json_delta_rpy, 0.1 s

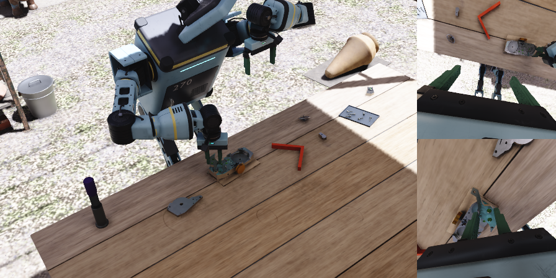R 481 -157 90, -2 0 -100, -63 -78 1, 33. L 413 131 359, 0 0 -100, 0 -100 0, 110. Base. Camera 1667 -882 1288, -67 40 -62, 57 82 -8

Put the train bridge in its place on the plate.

{"right": {"position": {"x": -4.9, "y": 21.5, "z": 0.0}, "rotation": {"roll": -0.2, "pitch": -0.3, "yaw": -1.7}, "grip": 0.00}}
